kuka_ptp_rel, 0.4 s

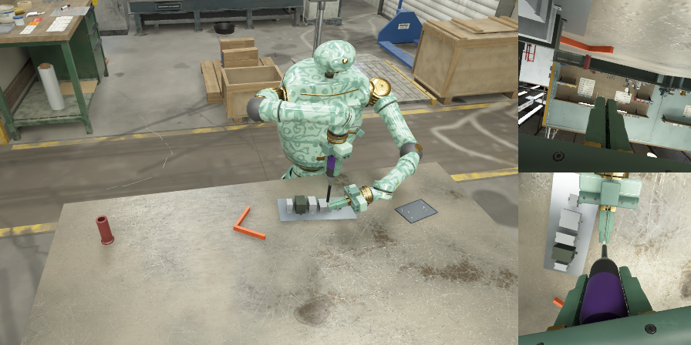R joints 126 26 -96 82 -111 119 -94, 553 -125 288, 0 0 -100, 94 35 0, 37. L joints 68 18 -70 78 137 -43 117, 550 -108 113, 2 -98 -21, 100 2 0, 2. Torso joints 226. Base. Camera 1588 -602 1090, -79 17 -59, 20 98 1

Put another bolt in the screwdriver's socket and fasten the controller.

R: PTP_REL {A1 -0.97, A2 -0.28, A3 0.39, A4 0.88, A5 -0.42, A6 -0.86, A7 2.78}
R: GRIP(20.4)
L: GRIP(0.0)
